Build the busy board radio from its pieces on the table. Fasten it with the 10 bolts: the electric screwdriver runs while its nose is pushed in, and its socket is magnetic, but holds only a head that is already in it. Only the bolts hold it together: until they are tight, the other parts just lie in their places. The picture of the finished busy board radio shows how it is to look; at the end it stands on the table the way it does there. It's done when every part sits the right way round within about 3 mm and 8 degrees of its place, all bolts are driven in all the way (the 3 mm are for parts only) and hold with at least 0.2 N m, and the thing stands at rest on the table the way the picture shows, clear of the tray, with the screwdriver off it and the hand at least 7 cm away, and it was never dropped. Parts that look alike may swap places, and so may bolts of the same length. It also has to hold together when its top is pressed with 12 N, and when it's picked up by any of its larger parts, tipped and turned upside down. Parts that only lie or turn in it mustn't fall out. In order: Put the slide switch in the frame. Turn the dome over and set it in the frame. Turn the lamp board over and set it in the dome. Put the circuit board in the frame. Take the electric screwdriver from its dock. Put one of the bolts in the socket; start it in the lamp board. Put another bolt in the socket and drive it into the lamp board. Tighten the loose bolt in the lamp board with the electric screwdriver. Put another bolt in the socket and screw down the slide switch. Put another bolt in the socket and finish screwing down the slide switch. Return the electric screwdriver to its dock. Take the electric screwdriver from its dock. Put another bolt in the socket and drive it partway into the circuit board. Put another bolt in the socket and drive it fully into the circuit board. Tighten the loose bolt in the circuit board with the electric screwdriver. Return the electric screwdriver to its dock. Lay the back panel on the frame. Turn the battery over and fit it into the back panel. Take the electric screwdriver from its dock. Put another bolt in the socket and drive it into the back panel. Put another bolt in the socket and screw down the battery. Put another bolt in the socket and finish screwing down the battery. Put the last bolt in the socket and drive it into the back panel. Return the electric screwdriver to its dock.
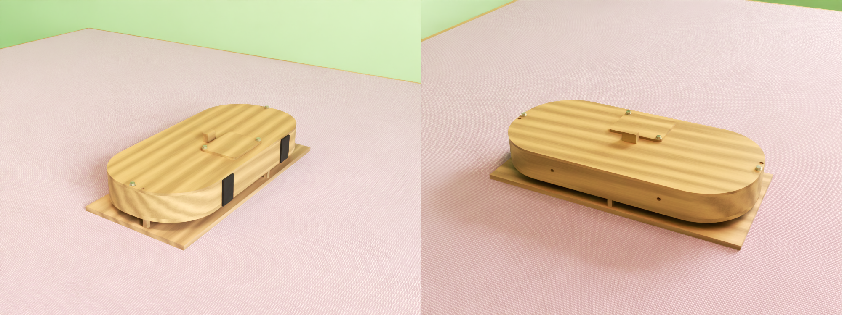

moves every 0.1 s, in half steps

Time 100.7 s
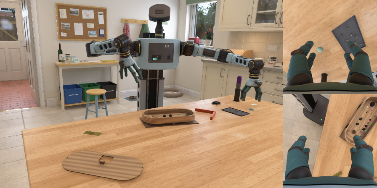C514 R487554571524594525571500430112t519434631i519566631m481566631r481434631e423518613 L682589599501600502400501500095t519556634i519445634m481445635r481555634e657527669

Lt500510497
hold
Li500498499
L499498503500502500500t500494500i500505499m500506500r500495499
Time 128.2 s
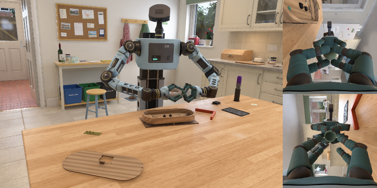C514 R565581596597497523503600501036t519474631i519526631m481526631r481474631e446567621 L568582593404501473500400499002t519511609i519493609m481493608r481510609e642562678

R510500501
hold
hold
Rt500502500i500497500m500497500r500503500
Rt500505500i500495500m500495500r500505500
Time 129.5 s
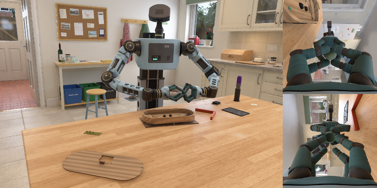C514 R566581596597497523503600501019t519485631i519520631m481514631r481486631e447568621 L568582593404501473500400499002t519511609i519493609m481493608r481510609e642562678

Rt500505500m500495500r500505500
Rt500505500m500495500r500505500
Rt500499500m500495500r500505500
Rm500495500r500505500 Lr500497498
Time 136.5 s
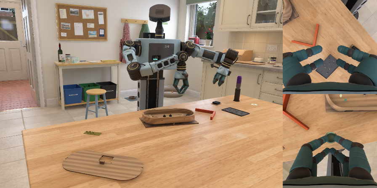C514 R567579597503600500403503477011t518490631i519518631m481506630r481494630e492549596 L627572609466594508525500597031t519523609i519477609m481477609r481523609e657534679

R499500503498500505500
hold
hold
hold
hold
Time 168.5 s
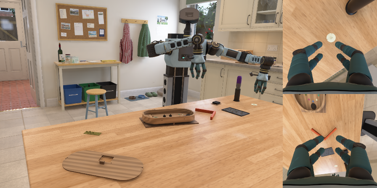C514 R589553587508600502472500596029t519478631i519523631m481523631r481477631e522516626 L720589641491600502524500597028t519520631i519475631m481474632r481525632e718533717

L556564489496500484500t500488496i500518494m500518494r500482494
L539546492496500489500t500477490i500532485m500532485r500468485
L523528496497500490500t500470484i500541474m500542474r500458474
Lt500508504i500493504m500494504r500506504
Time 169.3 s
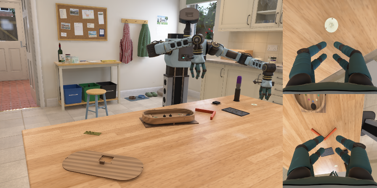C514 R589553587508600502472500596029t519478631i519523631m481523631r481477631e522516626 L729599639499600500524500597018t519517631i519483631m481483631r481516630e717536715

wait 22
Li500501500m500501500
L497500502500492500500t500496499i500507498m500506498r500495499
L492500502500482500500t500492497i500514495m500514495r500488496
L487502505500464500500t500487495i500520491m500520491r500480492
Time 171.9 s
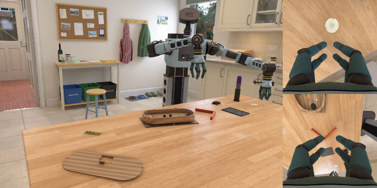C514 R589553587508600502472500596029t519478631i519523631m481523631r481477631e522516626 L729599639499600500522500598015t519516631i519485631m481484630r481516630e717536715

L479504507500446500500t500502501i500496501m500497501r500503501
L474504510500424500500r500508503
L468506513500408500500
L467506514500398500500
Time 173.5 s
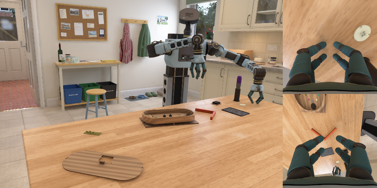C514 R589553587508600502472500596029t519478631i519523631m481523631r481477631e522517626 L716608645500600500406500533017t519516631i519484631m481484631r481516631e716539720

hold
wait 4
L497492502
L497482504t500504500i500496500m500496500r500504500
L501464513t500516500i500484500m500484500r500516500
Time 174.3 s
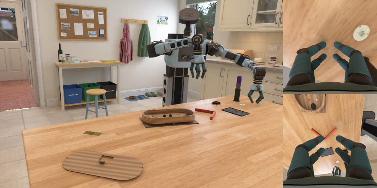C514 R589553587508600502472500596029t519478631i519523631m481523631r481477631e522517626 L716606645501600500406501534020t519518631i519482631m481482631r481518631e716539720

L507446524t500527500i500473500m500472500r500528500
L513426543t500527500i500472500m500472500r500528500
L521412562
L524408571
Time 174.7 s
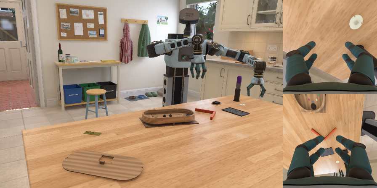C514 R589553587508600502472500596029t519478631i519523631m481523631r481477631e522517626 L718594652501600499406501534075t519546631i519455631m481455631r481545631e719531727

L522414572
L517434559501500502500m500498500r500502500
L510454542
L504476523
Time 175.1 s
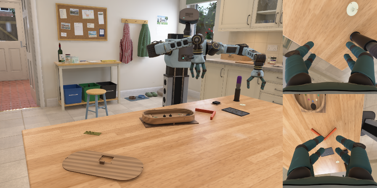C514 R589553587508600502472500596029t519478631i519523631m481523631r481477631e522517626 L721583661501600499406501534079t519548631i519452631m481452631r481548631e720518737

L501488511
L500496504
L499498503500500500500
hold
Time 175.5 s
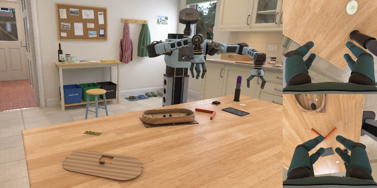C514 R590553587508600502472500596029t519478631i519523631m481523631r481477631e522517626 L721583662500600499406500534079t519548631i519452631m481452631r481548631e720516738

hold
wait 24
L498494501500504500500t500491500i500510500m500510500r500491500
L495484498500512500500t500488500i500512500m500512500r500488500
L490468494500526500500t500488500i500512500m500512500r500488500
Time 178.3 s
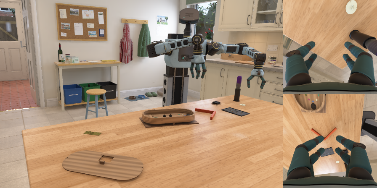C514 R589553587508600502472500596029t519478631i519523631m481523631r481477631e522517626 L721582662500600499406500535072t519544631i519456631m481456631r481545631e720516738

L481446487500544500500t500488500i500512500m500512500r500488500
L470428480500564500500t500488500i500512500m500512500r500488500
L452422472500584500500t500488500i500512500m500512500r500488500
L436430463500598500500t500488500i500512500m500512500r500488500
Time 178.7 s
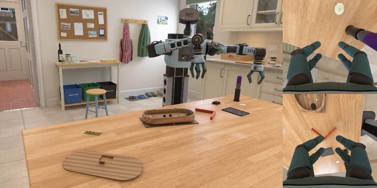C514 R589553587508600502472500596029t519478631i519523631m481523631r481477631e522517626 L718573659500600499420501559043t519529631i519470631m481470631r481531631e720518735

L420452448500606500500t500492500i500512500m500512500r500488500
L414482441500608500500t500494500i500505500m500505500r500494500e494566412
L415522442500610500500t500496500i500505500m500505500r500494500
L425558453500610500500t500493498i500509497m500509497r500491497
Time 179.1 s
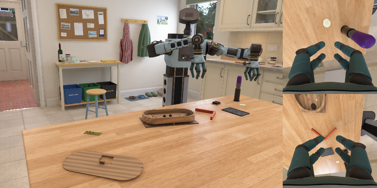C514 R589553587508600502472500596029t519478631i519523631m481523631r481477631e522516626 L704567649500600499478501597021t519518631i519481631m481480631r481519631e719528722

L445594467500610500500t500486494i500521491m500521491r500479491
L461616476500608500500t500501500i500501500m500501500r500499500
L472628483498606501500t500504502
L475628489498600501500
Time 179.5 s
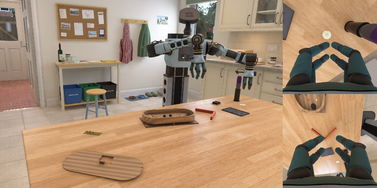C514 R589553587508600502472500596029t519478631i519523631m481523631r481477631e522516626 L696582644499600501534500594004t519511629i519492628m481491628r481509628e717536717

L480618493498588501500t500503501
L484600495497570499500
L491578496497546499500
L496554497497526499500
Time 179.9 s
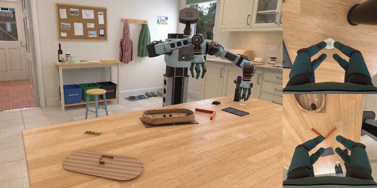C514 R589553587508600502472500596029t519478631i519523631m481523631r481477631e522516626 L693603642499600501577500564017t519517631i519484631m481484631r481516631e714542715

L497534499
L498518501499504498500
hold
hold
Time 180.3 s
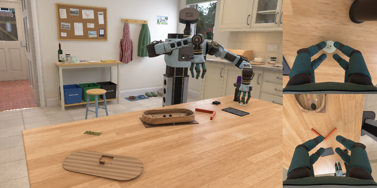C514 R589553587508600502472500596029t519478631i519523631m481523631r481477631e522516626 L693608641499600500580501560017t519517631i519484631m481484631r481516631e714544715

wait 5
L498500501
L498502501500502500500
L498504501
L499506503
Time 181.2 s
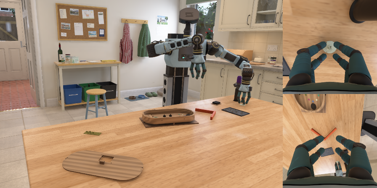C514 R589553587508600502472500596029t519478631i519523631m481523631r481477631e522516626 L693609641499600500581500559017t519517631i519484631m481484631r481516631e713544715

L499506503
L499506503
L498506501
L498508501
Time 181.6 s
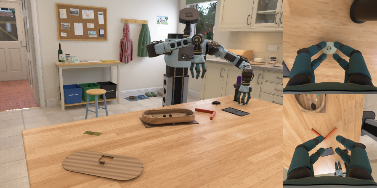C514 R589553587508600502472500596029t519478631i519523631m481523631r481477631e522516626 L693610641499600500581500559017t519517631i519484631m481484631r481516631e713544715

L498508501
L498506501
L498506501
L498498501
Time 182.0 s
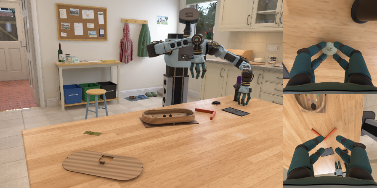C514 R589553587508600502472500596029t519478631i519523631m481523631r481477631e522516626 L693611641499600500581500559017t519517631i519484631m481484631r481516631e713545715

Lr500501500
hold
hold
hold
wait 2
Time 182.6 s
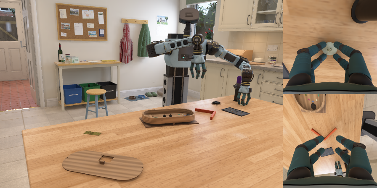C514 R589553587508600502472500596029t519478631i519523631m481523631r481477631e522516626 L693611641499600500581500559017t519517631i519484631m481484631r481517631e713545715

L499500503
hold
L498502501t500495500i500504500m500504500r500495500
L498502501
Li500504500
Lt500501500i500500501m500505500r500495500
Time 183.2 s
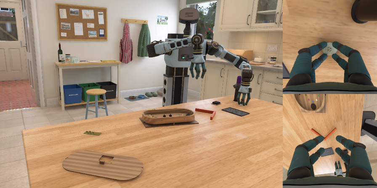C514 R589553587508600502472500596029t519478631i519523631m481523631r481477631e522516626 L692611641499600500581500559012t519514631i519486631m481486631r481514631e713545715

Lt500498499i500503499m500503499r500497499
Lt500496499i500506498m500506498r500494498
Lt500495498
hold
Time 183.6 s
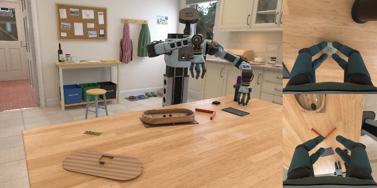C514 R589553587508600502472500596029t519478631i519523631m481523631r481477631e522516626 L692611641499600500581500559011t519513631i519486631m481486631r481513631e713545715

hold
hold
Lt500496499
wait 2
L499500503
L498496501
L498490501
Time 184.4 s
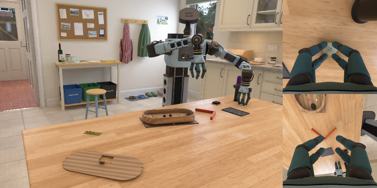C514 R589553587508600502472500596029t519478631i519523631m481523631r481477631e522516626 L692611641499600500581500559011t519513631i519486631m481486631r481513631e713545715

L500482500
L498472501
L498464501
L498456501
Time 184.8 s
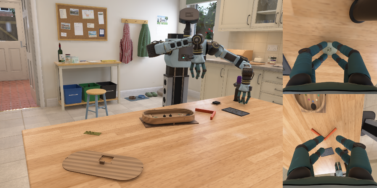C514 R589553587508600502472500596029t519478631i519523631m481523631r481477631e522516626 L692608641499600500581500559011t519513631i519486631m481486631r481513631e714544715

L498452501
L499454503
L499460503
L499470503
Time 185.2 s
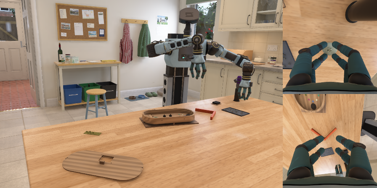C514 R589553587508600502472500596029t519478631i519523631m481523631r481477631e522516626 L692599641499600500581500559011t519513631i519486631m481486631r481513631e715541715

L499480503
hold
hold
hold
L498498501
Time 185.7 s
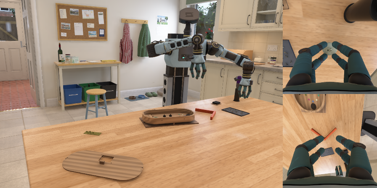C514 R589553587508600502472500596029t519478631i519523631m481523631r481477631e522516626 L692597641499600500581500559011t519513631i519486631m481486631r481513631e715541715

hold
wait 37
L499500498
L497500495
L494502490
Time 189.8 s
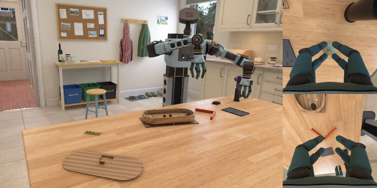C514 R589553587508600502472500596029t519478631i519523631m481523631r481477631e522516626 L692597641499600500581500559011t519513631i519486631m481486631r481513631e715541714

L490502487
L487504485
L485506481
L482510476
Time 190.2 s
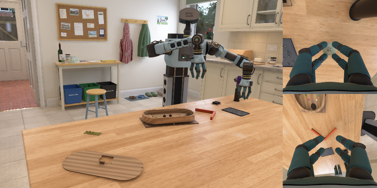C514 R589553587508600502472500596029t519478631i519523631m481523631r481477631e522516626 L691598638499600501581500559011t519513631i519486631m481486631r481513631e713543711

L483512473
L483514470
L483512470
L483512470
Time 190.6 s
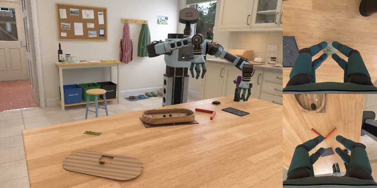C514 R589553587508600502472500596029t519478631i519523631m481523631r481477631e522516626 L688601632499600501581500559011t519513631i519486631m481486631r481513631e711546706

L485514474
L487520477
L490522483
L490524487
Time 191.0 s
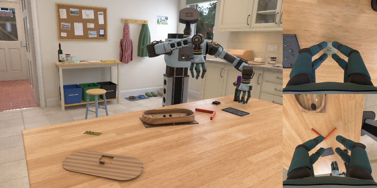C514 R589553587508600502472500596029t519478631i519523631m481523631r481477631e522516626 L686604628499600501581500559010t519513631i519486631m481486631r481513631e708548702

L492526491
L493528492
L497526495
L497520499
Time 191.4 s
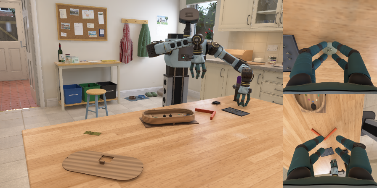C514 R589553587508600502472500596029t519478631i519523631m481523631r481477631e522516626 L685608626499600501581500559010t519513631i519486631m481486631r481513631e706550700

L499514503
hold
Lt499498499i500505498m500505498r500496498
L498500501t499501500i500501499m500501499r500500499
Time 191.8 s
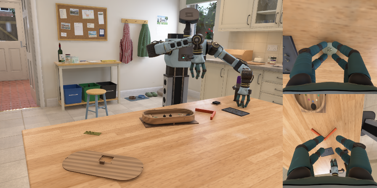C514 R589553587508600502472500596029t519478631i519523631m481523631r481477631e522516626 L685610627499600500581500559011t519513631i519486631m481486631r481513631e706550700

Lt499505500i500496500m500496500r500505500
Lt500506500i500494500m500494500r500506500
Lt500507500i500493500m500493500r500506500
Lt500504500i500496500m500496500
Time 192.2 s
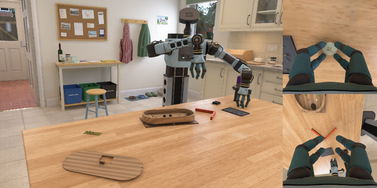C514 R589553587508600502472500596029t519478631i519523631m481523631r481477631e522516626 L685611626499600500581500559020t519518631i519482631m481482631r481518631e706550700

Lt500501500
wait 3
L499496503
L501490502
L504482503500496500500
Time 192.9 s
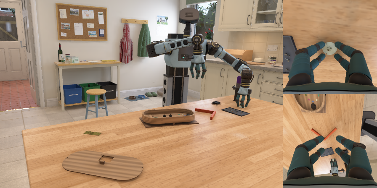C514 R589553587508600502472500596029t519478631i519523631m481523631r481477631e522516626 L685610627499600500581500559023t519519631i519480631m481480631r481520631e706550700

L506474503500490500500
L512468505500478500500
L517466506500462500500
L525468507500444500500
